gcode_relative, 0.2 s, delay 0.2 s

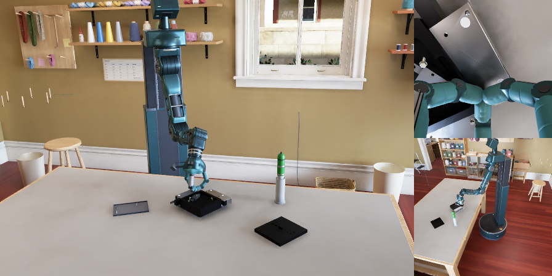R 530 16 809, 0 1 -100, -84 54 0, 0, tips 0 -8 136, 7 4 135, -5 3 136. Base. Camera 2050 -327 1548, -92 24 -30, 26 96 -3

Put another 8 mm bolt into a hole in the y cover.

G91 G1 X0.0 Y0.0 Z-2.5
M100 (index) -1.1 0.0 0.1
